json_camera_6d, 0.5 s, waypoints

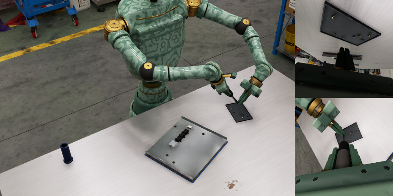R 408 -37 1858, 54 42 73, 9 83 -55, 29. L 501 24 1975, -54 81 23, 50 53 -68, 2. Base. Camera 1380, -5 -77 -64
{"right": {"position": [0.408, -0.037, 1.858], "rotation": [0.835, -0.365, -0.412, 0.090, 0.830, -0.551], "gripper": 0.029}, "left": {"position": [0.501, 0.024, 1.975], "rotation": [0.673, 0.260, 0.693, 0.501, 0.529, -0.685], "gripper": 0.002}, "base": [0.000, 0.000, 0.000]}

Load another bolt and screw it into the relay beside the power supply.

{"right": {"position": [0.407, -0.037, 1.857], "rotation": [0.834, -0.365, -0.413, 0.091, 0.830, -0.550], "gripper": 0.000}, "left": {"position": [0.498, 0.022, 1.970], "rotation": [0.673, 0.260, 0.693, 0.501, 0.529, -0.685], "gripper": 0.000}, "base": [0.000, 0.000, 0.000]}
